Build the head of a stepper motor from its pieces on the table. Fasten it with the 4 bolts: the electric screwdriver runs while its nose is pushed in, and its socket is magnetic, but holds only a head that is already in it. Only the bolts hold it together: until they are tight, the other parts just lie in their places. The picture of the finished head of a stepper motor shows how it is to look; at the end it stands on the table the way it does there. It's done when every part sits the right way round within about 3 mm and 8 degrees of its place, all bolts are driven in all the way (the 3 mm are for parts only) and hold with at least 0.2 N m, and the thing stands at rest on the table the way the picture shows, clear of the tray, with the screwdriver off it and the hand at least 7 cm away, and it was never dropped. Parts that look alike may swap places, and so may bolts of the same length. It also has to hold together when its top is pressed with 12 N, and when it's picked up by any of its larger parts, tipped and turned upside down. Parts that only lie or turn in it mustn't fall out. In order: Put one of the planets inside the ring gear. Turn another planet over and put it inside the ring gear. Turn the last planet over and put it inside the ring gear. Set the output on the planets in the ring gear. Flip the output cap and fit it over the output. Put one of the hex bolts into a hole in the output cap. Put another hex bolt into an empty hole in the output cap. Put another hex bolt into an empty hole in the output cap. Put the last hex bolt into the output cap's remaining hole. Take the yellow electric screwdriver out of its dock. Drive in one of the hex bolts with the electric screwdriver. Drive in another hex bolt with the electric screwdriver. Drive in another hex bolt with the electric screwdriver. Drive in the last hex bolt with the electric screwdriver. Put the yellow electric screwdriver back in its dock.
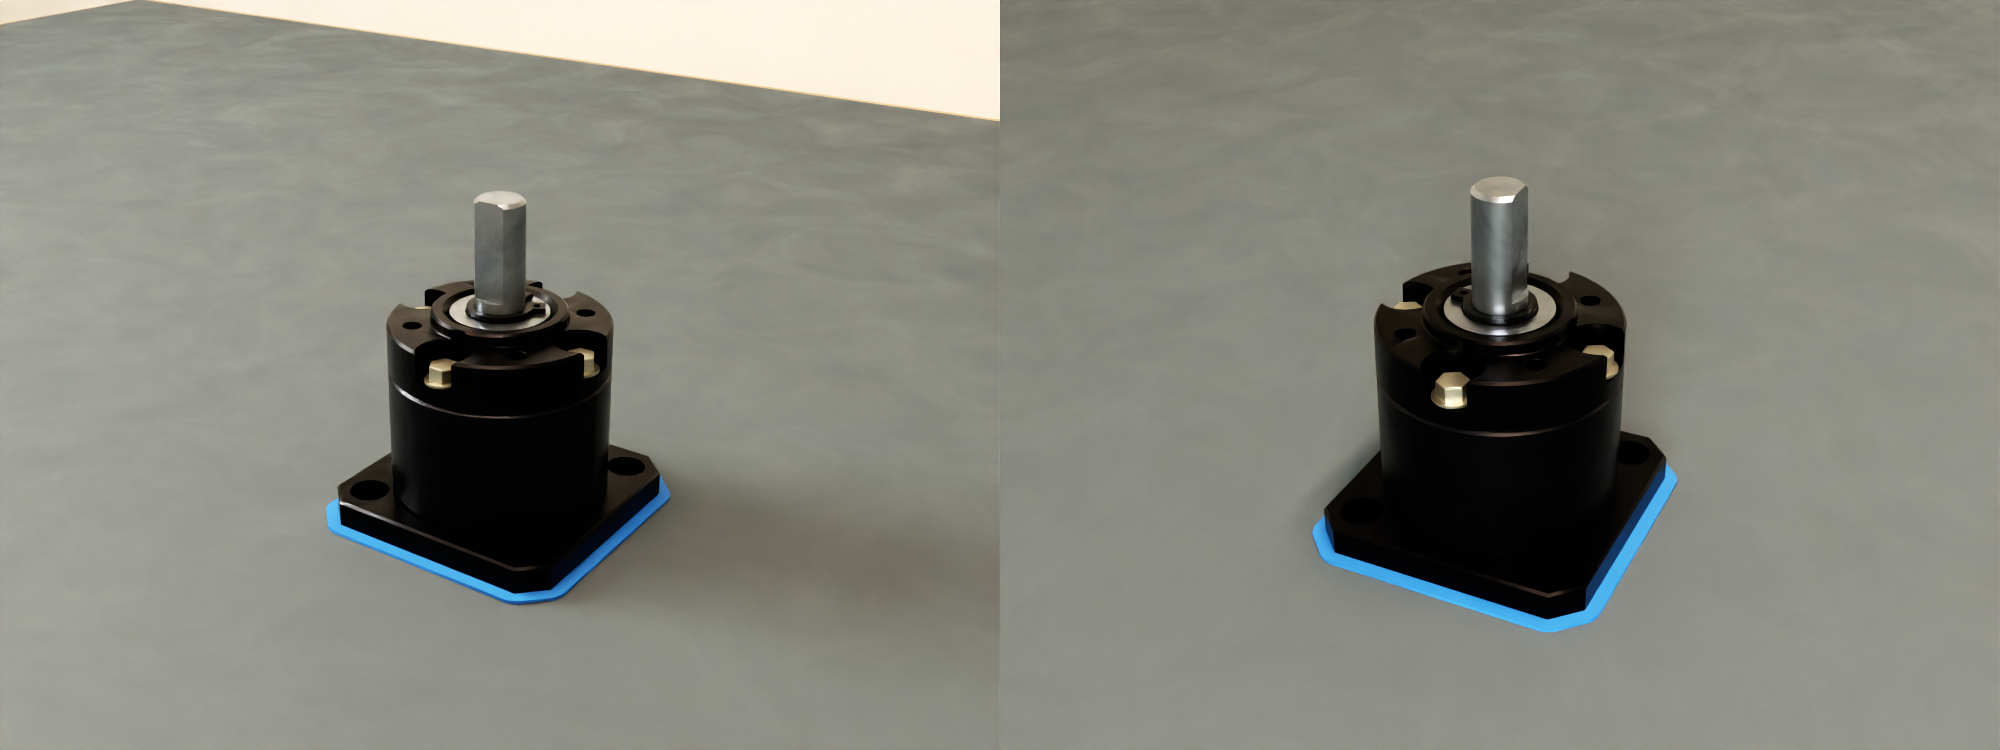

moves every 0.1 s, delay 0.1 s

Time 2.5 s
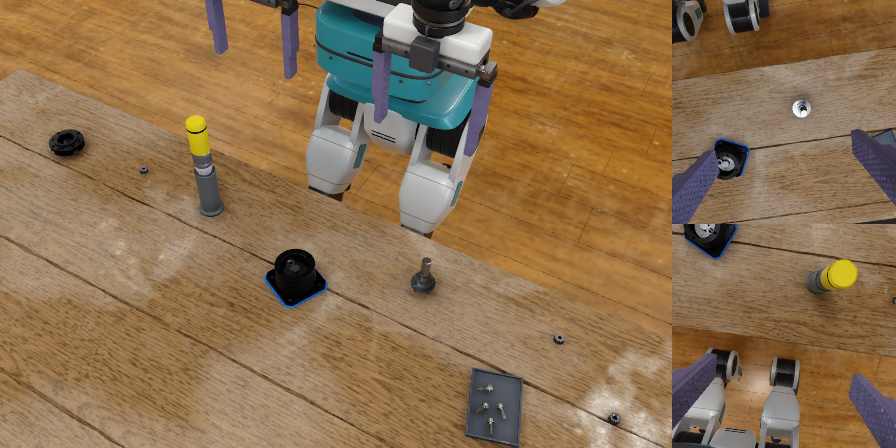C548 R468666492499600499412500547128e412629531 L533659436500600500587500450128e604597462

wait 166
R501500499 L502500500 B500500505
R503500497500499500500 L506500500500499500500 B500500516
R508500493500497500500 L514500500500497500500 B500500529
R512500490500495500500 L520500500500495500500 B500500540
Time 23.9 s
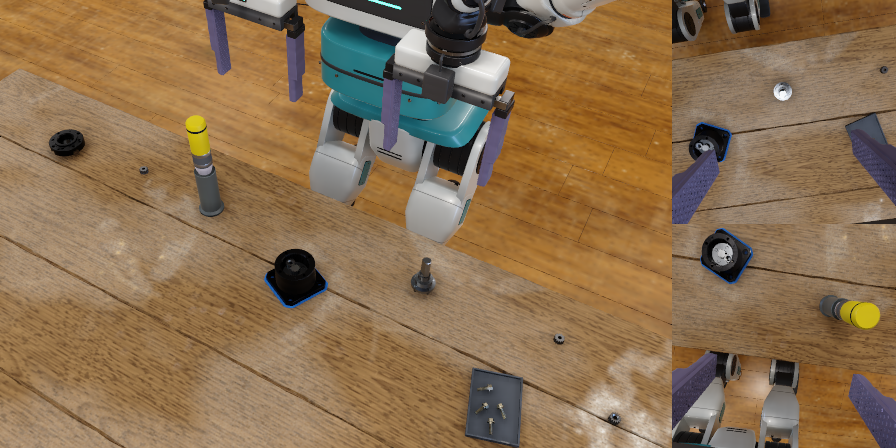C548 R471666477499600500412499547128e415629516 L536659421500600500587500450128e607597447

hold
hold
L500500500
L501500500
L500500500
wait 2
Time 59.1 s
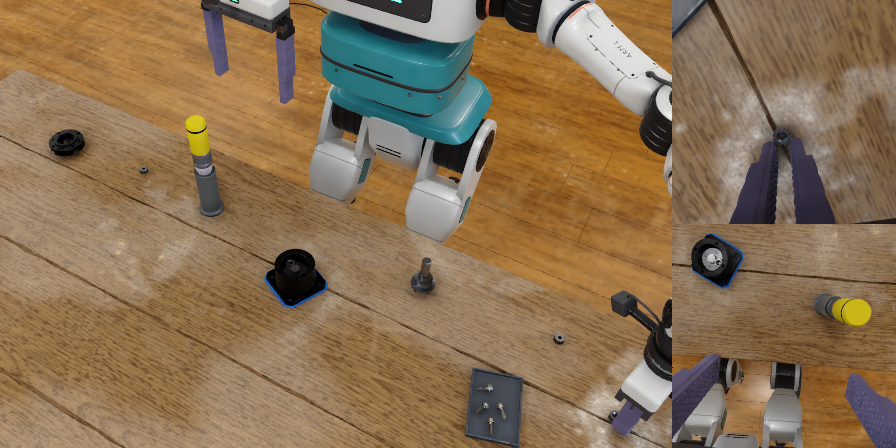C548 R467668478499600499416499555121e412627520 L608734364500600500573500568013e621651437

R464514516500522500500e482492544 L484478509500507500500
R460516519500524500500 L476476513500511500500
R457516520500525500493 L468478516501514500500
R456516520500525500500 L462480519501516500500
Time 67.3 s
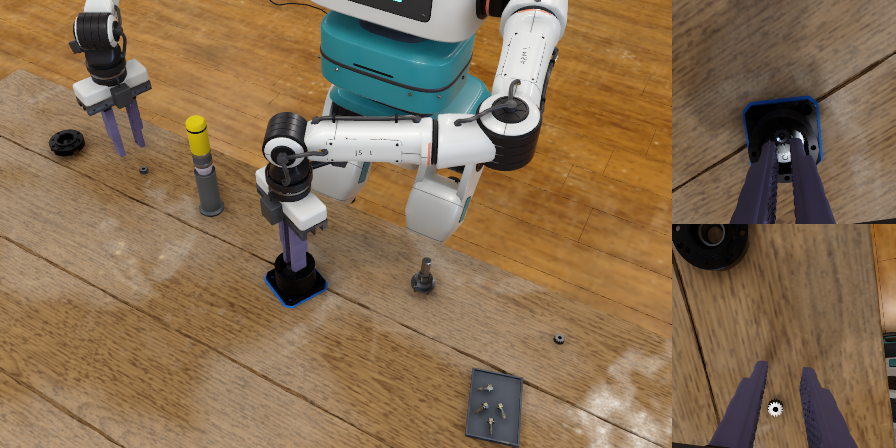C548 R399729506499600501574500567032e401645580 L485725430500600499559499419013e560652429

L501503500
L501503500
L501502501
hold
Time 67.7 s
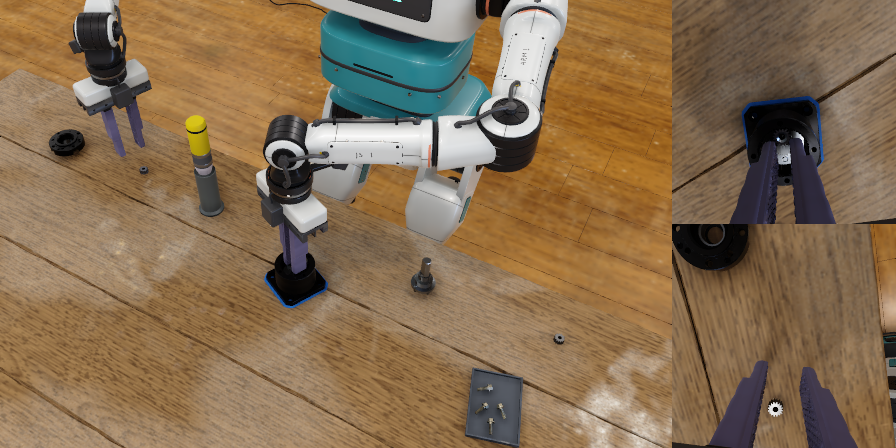C548 R399729506499600501574500567032e401645580 L485726430500600499559500419013e560652429

L501501500
L501502500
L501502499
hold
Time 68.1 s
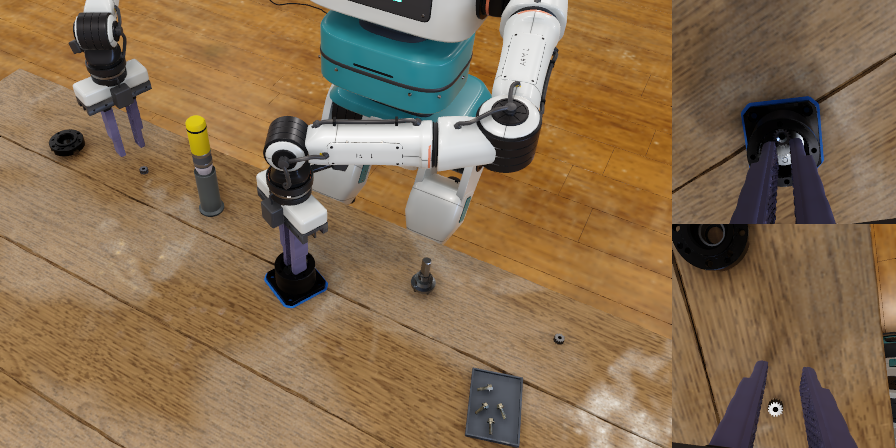C548 R399729506499600501574500567032e401645580 L485727430500600499559500419013e560653429

L500501500
L500501501
hold
L500501501
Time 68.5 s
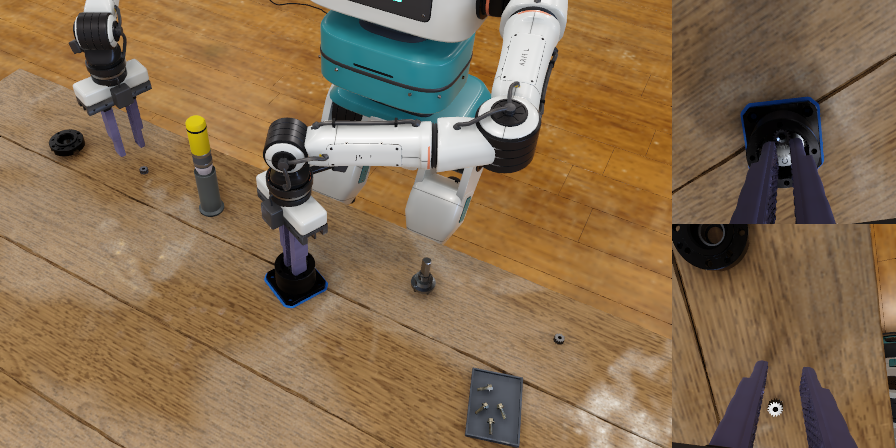C548 R399729506499600501574500567032e401645580 L485727430500600499559499419013e560653429

L501501501
hold
hold
L501501500
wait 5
L501500500500500500515
L501500500500500500504
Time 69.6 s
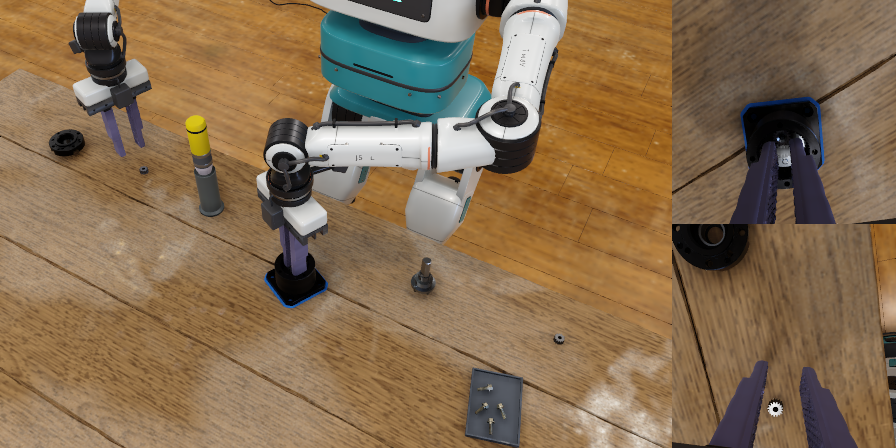C548 R399729506499600501574500567032e401645580 L485728430500600499559500419013e560653429

hold
hold
hold
hold
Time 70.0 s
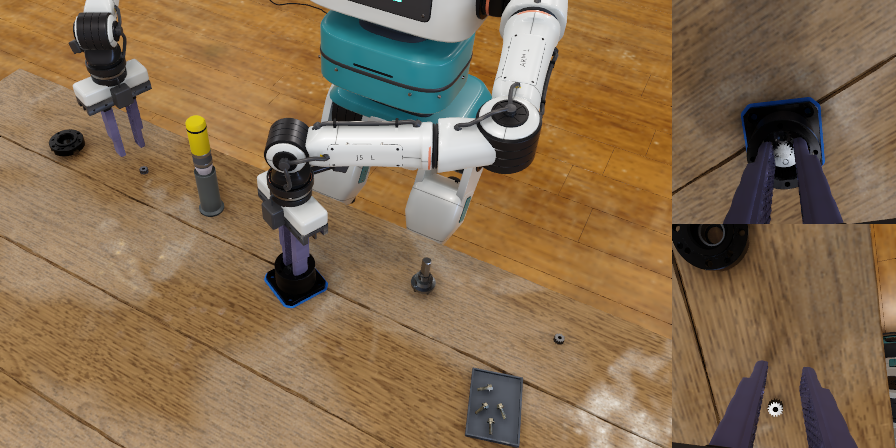C548 R399729506499600501574500567032e401645580 L485728430499600499559500419017e560653429

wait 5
L501498499
L500496500
L500493500
L500489500
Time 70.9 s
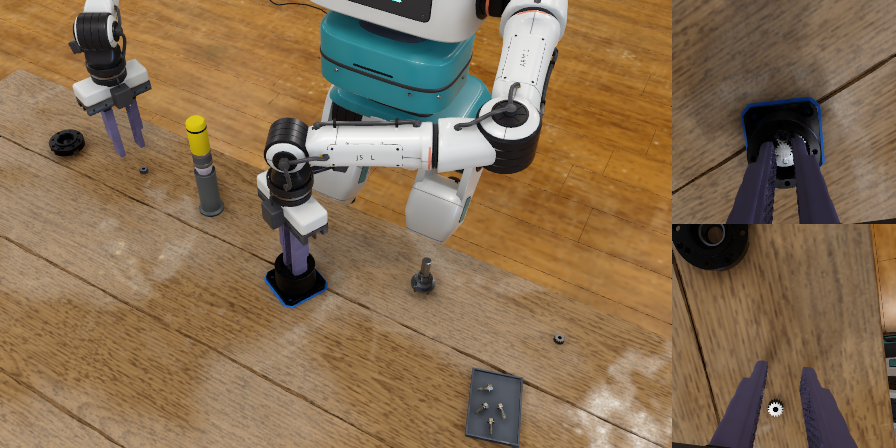C548 R399729506499600501574500567032e401645580 L485727430500600499559500419017e560653429

L500487501e499490499
L500486501
L500485500
L500486500
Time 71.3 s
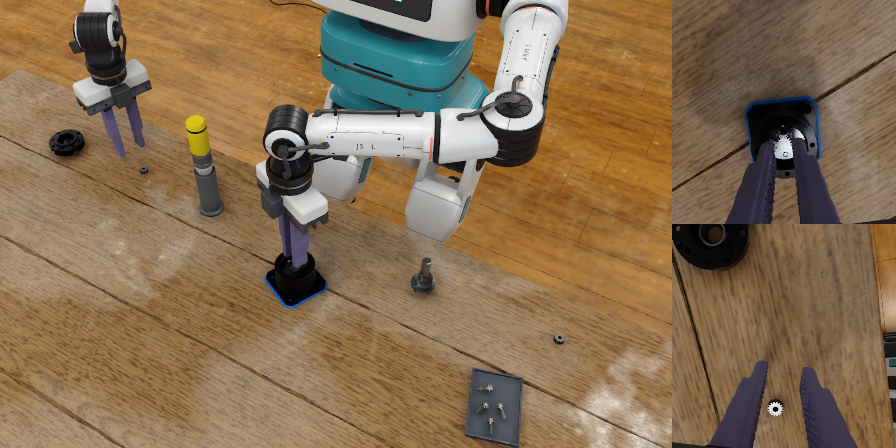C548 R399729506499600501574500567032e401645580 L485721430500600499559499419017e560649429

L500489500
L500493500
hold
hold
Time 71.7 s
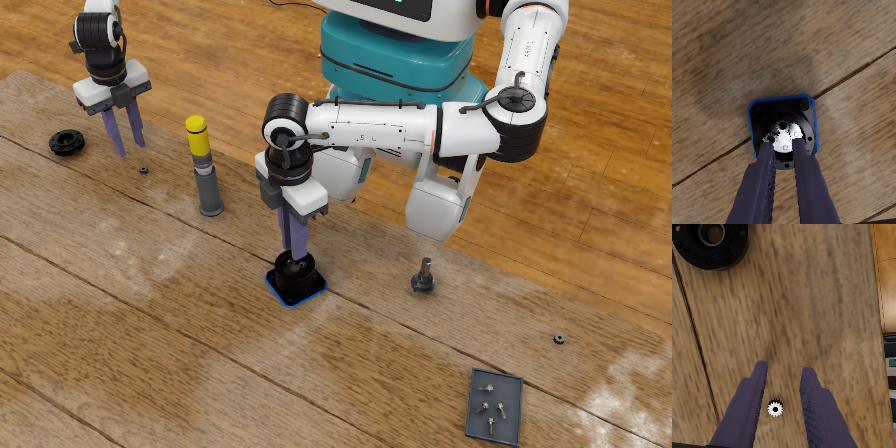C548 R399729506499600501574500567032e401645580 L485717430500600499559500419017e561647428

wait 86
R501500499500501500500
R502499496500506500500
R505499491500512500500
R509500485500520500500
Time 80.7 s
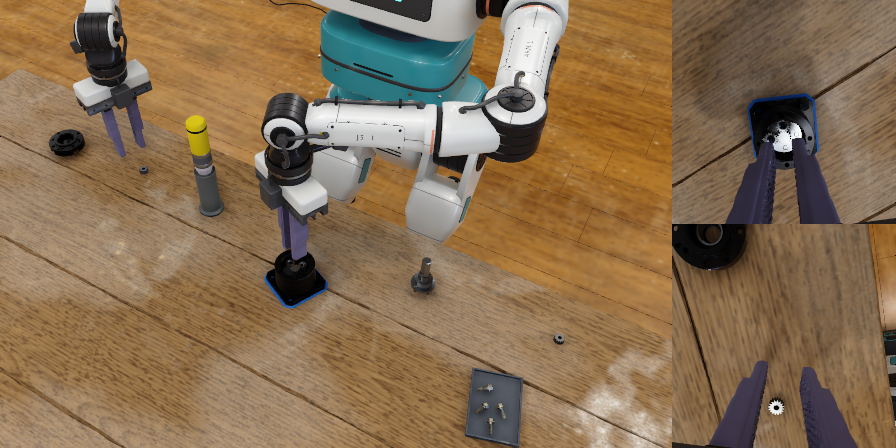C548 R400729505499600501577500564032e401645579 L485717430500600499559500419017e561647428

R512501481500526500500
R512504479500529500500
R511506480499528500500
R508506485499521500500
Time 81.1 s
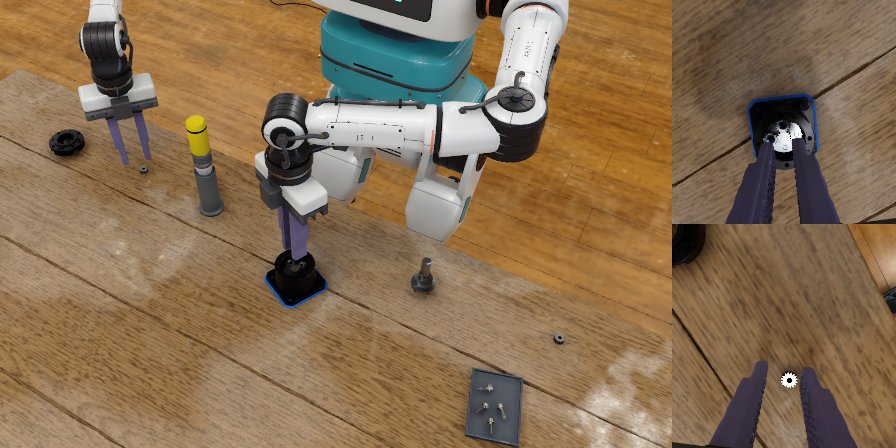C548 R404730497500600502595500533032e399647571 L485717430500600499559500419017e561647428

R505505491500513500500
R502503496500507500500
R500501499
hold
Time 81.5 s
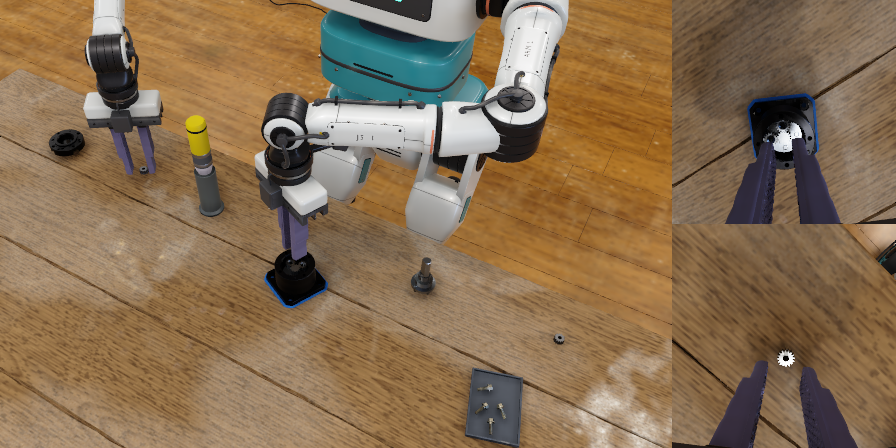C548 R406732493500600502600500510032e399648566 L485717430500600499559500419017e561647428

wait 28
R500500500500500500490
R500502500
R500503500
R500506501500499500500
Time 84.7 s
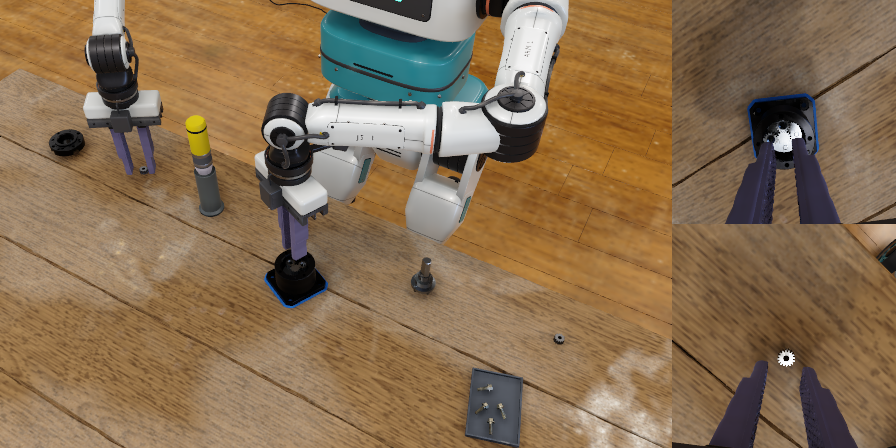C548 R406732493500600501600500510028e399648567 L485717430500600499559500419017e561647428

R499507501
R499506500
R500504499
hold
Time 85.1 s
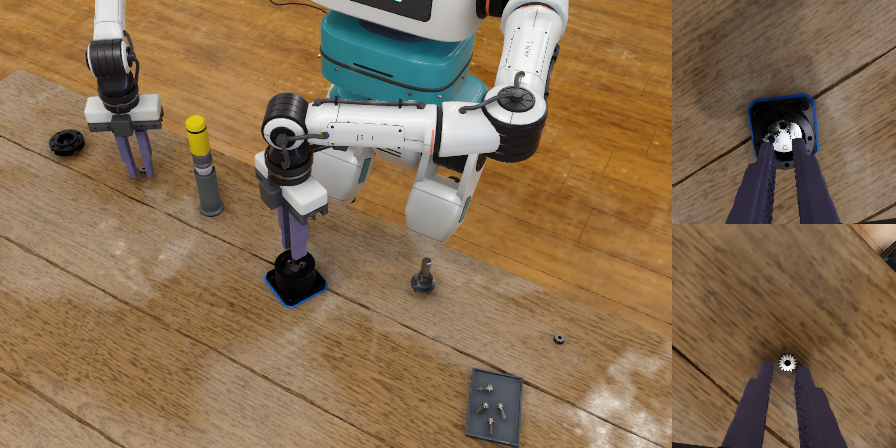C548 R406735493500600501599500511022e399649566 L485717430500600499559500419017e561647428

hold
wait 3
R500500500500500499497
R500500500500500499496
R500500500500500500508
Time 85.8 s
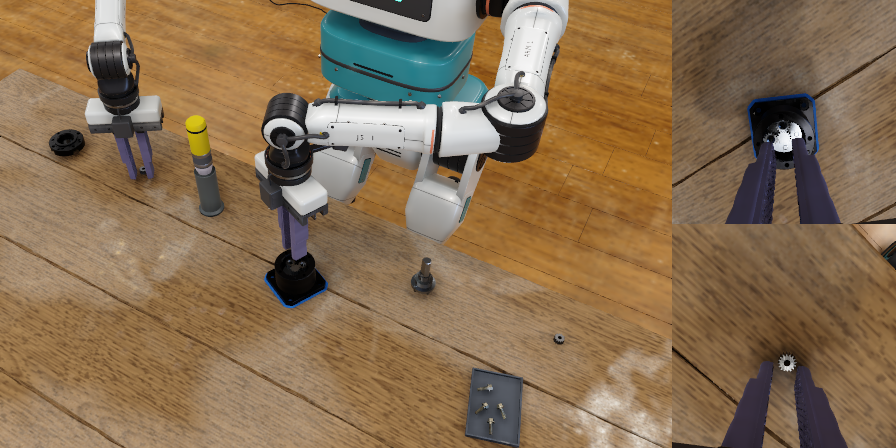C548 R406735493501600501599499511022e399649566 L485717430500600499559500419017e561647428

R500500500500500501497
hold
hold
R500500500500500500497
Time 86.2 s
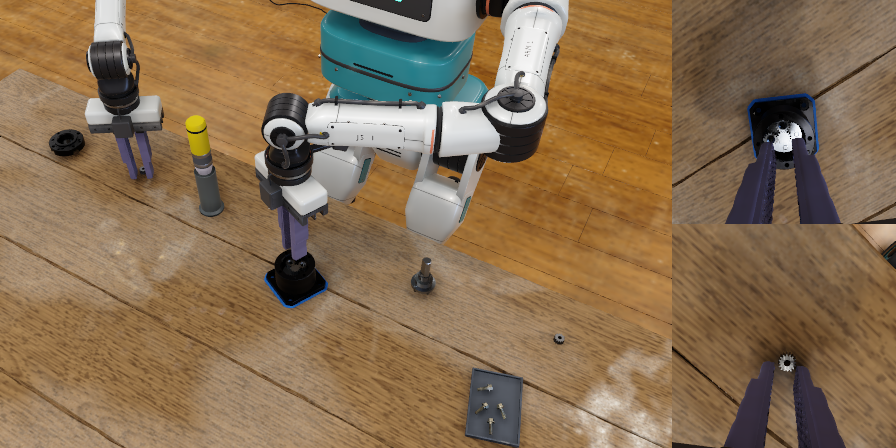C548 R406735493500600501599500511015e399649566 L485717430500600499559500419017e561647428

hold
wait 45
R500500500500500500495 L499499501501498501515
R500498500 L498496502503494503500
R500494499499499499495 L495492503506488507500
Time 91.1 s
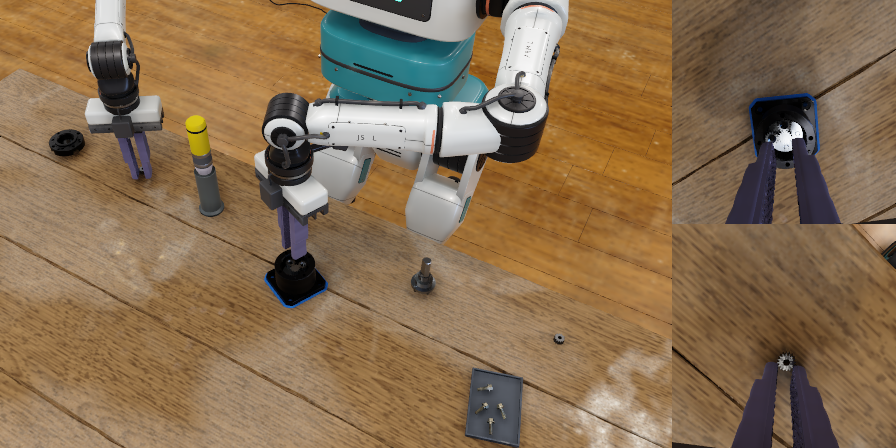C548 R406735493500600501599500511013e399649566 L484717430499600500561501421017e561647428

R502486498498498497500e500493505 L492488505510481512500
R504477497496496494500 L489484508515474515500
R507468495494493491500 L487479509521469517500
R509460492491491487500 L485476509525467518500
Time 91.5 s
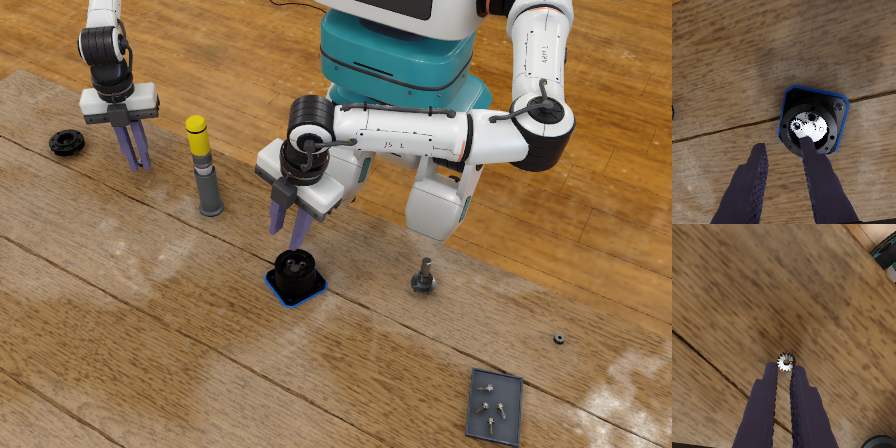C548 R407727492507600497599494516013e399647569 L480710433477596514580527447032e569650427

R512453489489488484500 L485474509528467517500e536517500
R515449488486487482500 L484472509532468515500
R517447486485487482500 L483470508535471513500
R519448484484487483500 L484470508538474512500
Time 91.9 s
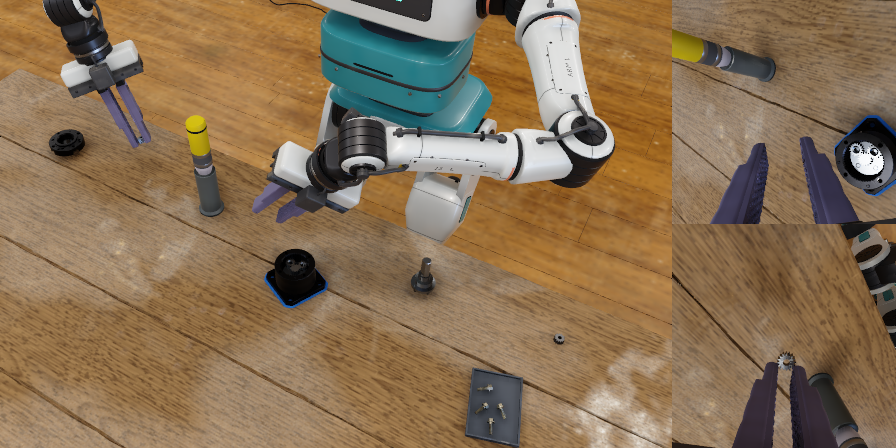C548 R413706487532593482590476536013e400644575 L473698436443575533581557509032e584657427

R522451482482487483500 L485470509540477511500
R524453480481488484500 L487470509542481510500
R525455477481489484500 L488469508544485509500e509526510
R528457474480490484500e498499491 L489471506543488507500
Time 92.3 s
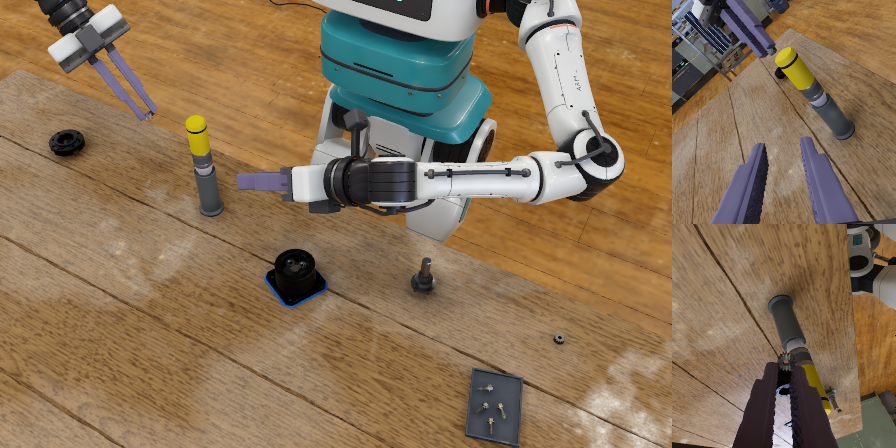C548 R422684480558575468574468559013e400643576 L467685440420539546560544566032e592668431

R530461471479491485500 L489474505538492506500
R531464468478492486500 L491479505531495506500
R531469466478493486500 L494487504523497504500
R532472464478495486500 L497492502514499502500
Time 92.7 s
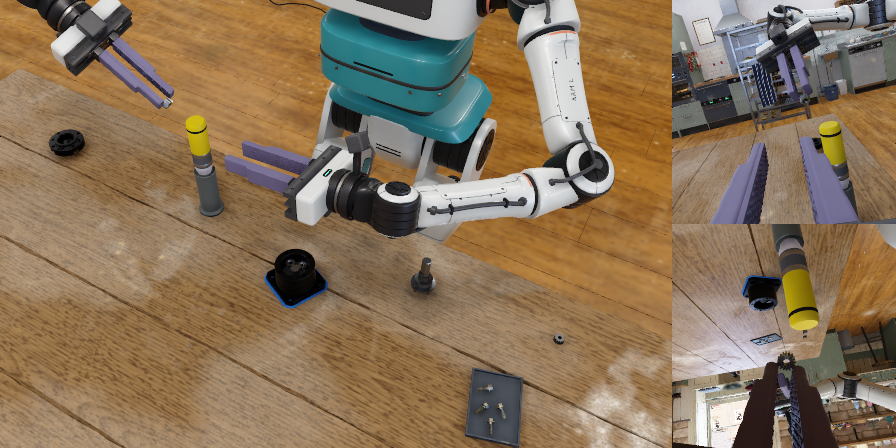C548 R435667467577548458558476578013e399644570 L463675442413506548549507587032e592678435

R534475465477496486500e499514480 L499496501
R535480467477497487500 L500499501501500501500
R532486471480498489500
R527492477484499491500
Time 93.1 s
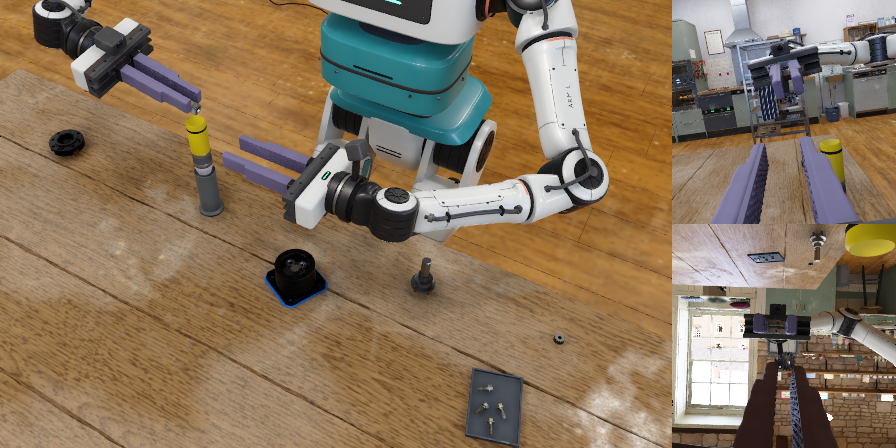C548 R450657453587516453549493587013e399651561 L463673442412500548548500588032e592682436

R518496483489500493500
R510499489493500496500
hold
R501500500
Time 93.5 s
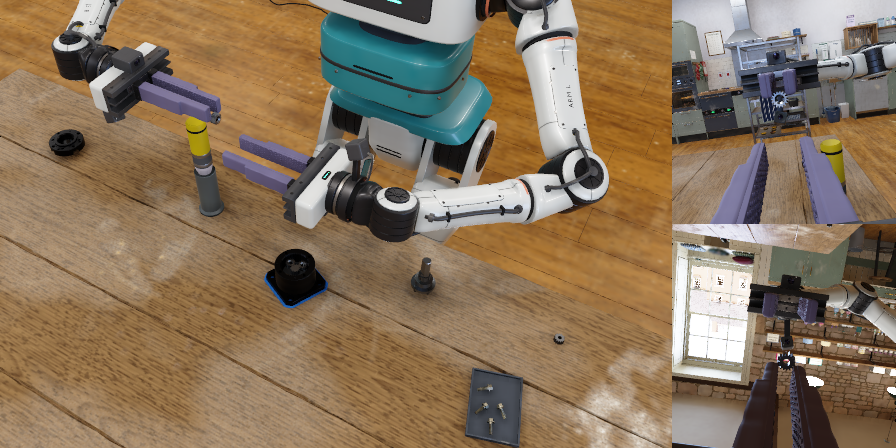C548 R457656447588501452548502588013e400658554 L463673442412500548548501588032e592682437

R500500501500500500500
R500500500
hold
hold
hold
